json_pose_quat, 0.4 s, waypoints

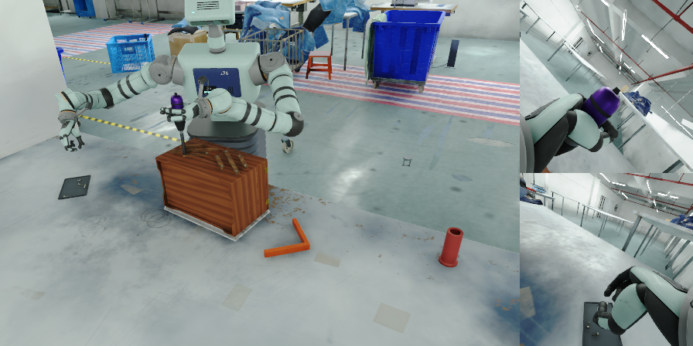R 486 -447 143, 13 41 -90, 99 -15 7, 5, tips 14 27 91, 15 51 92, 5 37 62. L 628 -50 347, 27 -96 5, -96 -27 3, 0, tips 11 -38 97, 17 -26 97, 5 -37 69. Base. Camera 1683 390 750, -86 -13 -49, -13 99 -4
{"right": {"position": [0.486, -0.447, 0.143], "rotation": [0.118, -0.736, -0.639, -0.189], "gripper": 0.005, "thumb": [0.014, 0.027, 0.091], "index": [0.015, 0.051, 0.092], "middle": [0.005, 0.037, 0.062]}, "left": {"position": [0.628, -0.050, 0.347], "rotation": [0.446, 0.554, -0.409, 0.572], "gripper": 0.000, "thumb": [0.011, -0.038, 0.097], "index": [0.017, -0.026, 0.097], "middle": [0.005, -0.037, 0.069]}, "base": [0.000, 0.000, 0.000]}

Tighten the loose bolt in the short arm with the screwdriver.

{"right": {"position": [0.471, -0.497, 0.065], "rotation": [0.114, -0.744, -0.642, -0.147], "index": [0.014, 0.051, 0.091]}, "left": {"position": [0.629, -0.050, 0.343], "rotation": [0.448, 0.553, -0.406, 0.573], "thumb": [0.025, -0.053, 0.090], "index": [0.021, -0.009, 0.083], "middle": [0.005, -0.036, 0.062]}}
